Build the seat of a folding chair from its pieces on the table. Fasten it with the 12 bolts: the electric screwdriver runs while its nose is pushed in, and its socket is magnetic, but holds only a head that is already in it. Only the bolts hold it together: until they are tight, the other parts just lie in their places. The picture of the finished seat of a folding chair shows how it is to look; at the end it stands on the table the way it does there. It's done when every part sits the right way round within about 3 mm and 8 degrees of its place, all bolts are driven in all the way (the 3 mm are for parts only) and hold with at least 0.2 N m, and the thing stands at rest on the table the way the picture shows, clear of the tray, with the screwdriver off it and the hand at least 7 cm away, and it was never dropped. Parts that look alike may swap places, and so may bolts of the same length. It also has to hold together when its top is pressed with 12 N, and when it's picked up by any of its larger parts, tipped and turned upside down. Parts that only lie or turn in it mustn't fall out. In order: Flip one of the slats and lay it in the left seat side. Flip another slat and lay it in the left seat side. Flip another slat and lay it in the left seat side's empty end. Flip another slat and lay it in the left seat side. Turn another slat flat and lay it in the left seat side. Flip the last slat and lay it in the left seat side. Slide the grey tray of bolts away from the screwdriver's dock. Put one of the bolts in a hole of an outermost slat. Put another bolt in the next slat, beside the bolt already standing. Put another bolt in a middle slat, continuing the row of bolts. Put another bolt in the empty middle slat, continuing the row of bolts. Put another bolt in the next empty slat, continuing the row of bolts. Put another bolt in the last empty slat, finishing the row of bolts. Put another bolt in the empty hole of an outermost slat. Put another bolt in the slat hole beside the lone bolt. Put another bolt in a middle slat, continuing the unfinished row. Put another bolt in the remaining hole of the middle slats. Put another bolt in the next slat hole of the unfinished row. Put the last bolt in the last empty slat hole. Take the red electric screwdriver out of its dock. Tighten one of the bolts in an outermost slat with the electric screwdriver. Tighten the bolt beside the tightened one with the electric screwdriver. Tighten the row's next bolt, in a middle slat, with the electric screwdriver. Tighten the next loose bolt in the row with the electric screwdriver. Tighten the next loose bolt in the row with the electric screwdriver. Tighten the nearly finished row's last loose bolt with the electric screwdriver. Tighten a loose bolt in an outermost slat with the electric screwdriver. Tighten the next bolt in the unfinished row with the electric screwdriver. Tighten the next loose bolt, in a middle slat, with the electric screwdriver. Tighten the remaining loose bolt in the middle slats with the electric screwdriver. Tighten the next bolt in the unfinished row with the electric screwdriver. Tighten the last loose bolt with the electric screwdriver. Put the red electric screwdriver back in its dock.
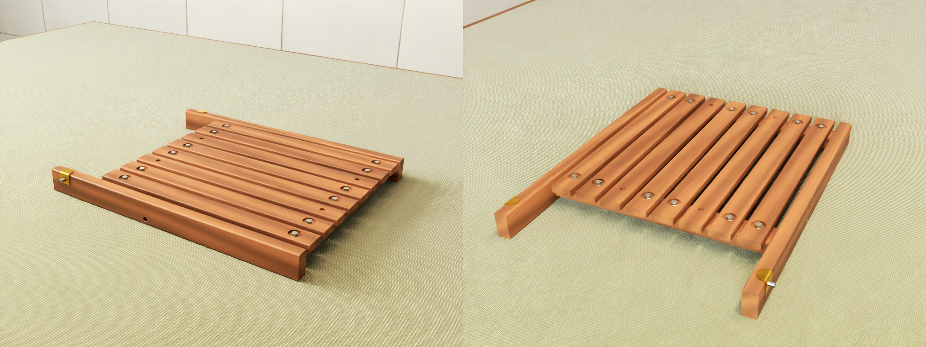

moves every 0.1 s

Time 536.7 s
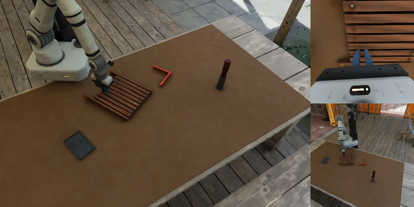C552 R429759474501600500588499452013e397615493

R491499476491501505500
R491499475491501505500
R491500475492501504500
R491500473492501505500
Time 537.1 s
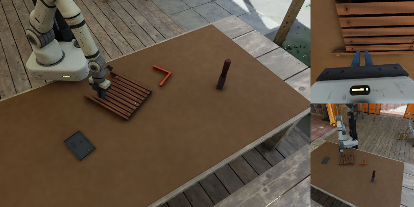C552 R425759463495599489587499451013e397616491

R487499466489501507500
R484498458485501508500
R482498453484501509500
R481498451484501509500
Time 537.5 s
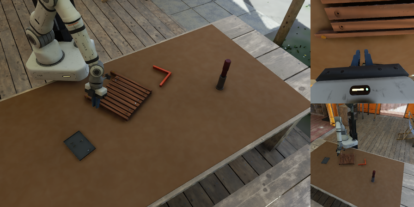C552 R418759446483594469586500450013e398618486

R481498451484501509500
R482499452483501509500
R482499453483502510500
R482499453484502510500
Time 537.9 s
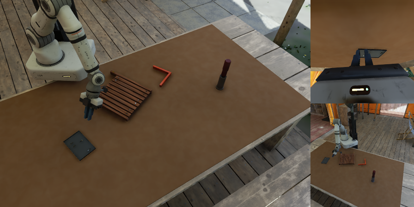C552 R411758425470581450585499448013e400624479

R481499453484501510500
R481500452484501510500
R482500453484501510500
R482501454484501510500
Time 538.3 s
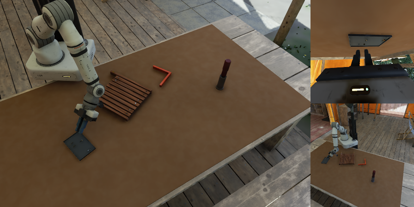C552 R403758405459563434585499447013e402633469

R484506461487501509500
R488512469490501507500
R492516481494501504500
R496516493497500502500
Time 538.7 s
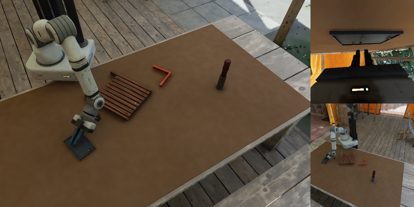C552 R399764394454551428584499446013e404645460

R498510499
R500504500
hold
hold
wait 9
